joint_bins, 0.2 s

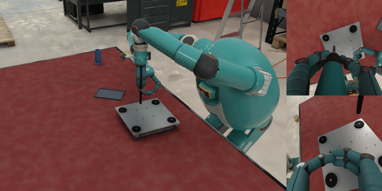R joints 86 85 -44 131 -68 52 -94, 416 -84 128, 4 71 -71, 92 -30 -24, 0, tips 0 -5 128, 12 4 130, -12 3 130. L joints 144 37 -76 73 -68 104 -44, 513 -19 254, 0 2 -100, -42 -91 -2, 22, tips 0 20 145, 12 -18 146, -12 -21 146. Torso joints 326. Base. Camera 1090 1040 913, -42 -75 -52, -88 48 2

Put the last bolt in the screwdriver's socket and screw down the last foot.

77 139 152 121 192 86 90 0 128 129 128 128 128 128 128 128 128 140 118 131 122 136 134 112 14 128 128 128 128 128 128 128 128 128 127 128 128 128
